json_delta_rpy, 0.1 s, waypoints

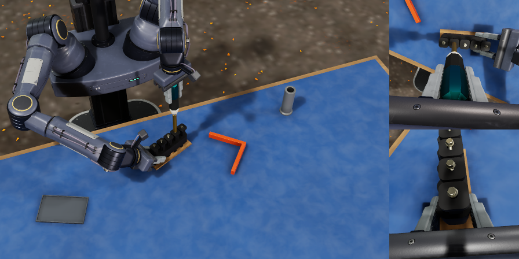R 531 34 30, -30 70 -65, 92 39 0, 41. L 499 107 258, 0 1 -100, 38 -92 -1, 30. Base. Camera 1579 -242 1469, -59 23 -77, 35 94 1

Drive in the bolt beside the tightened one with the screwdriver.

{"right": {"position": {"x": 0.4, "y": 0.2, "z": -0.5}, "rotation": {"roll": 0.2, "pitch": 0.4, "yaw": 0.0}, "grip": 0.28}, "left": {"position": {"x": 0.0, "y": -0.4, "z": -3.9}, "rotation": {"roll": 0.0, "pitch": 0.1, "yaw": 0.0}, "grip": 0.00}, "base": {"forward": 0.0, "left": -0.5, "turn_left": 0.0}}
